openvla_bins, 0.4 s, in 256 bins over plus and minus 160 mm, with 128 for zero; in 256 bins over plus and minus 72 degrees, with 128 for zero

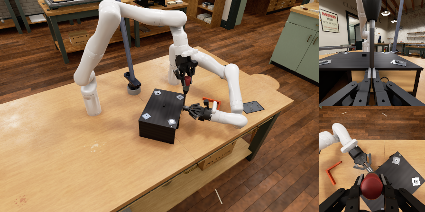R 146 -135 1078, 20 91 37, -83 35 -42, 36. L 162 14 1200, -96 -25 15, 28 -63 72, 1. Camera 932, 2 -75 -66

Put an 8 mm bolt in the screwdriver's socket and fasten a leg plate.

128 128 128 128 128 128 77 128 128 128 128 128 128 54
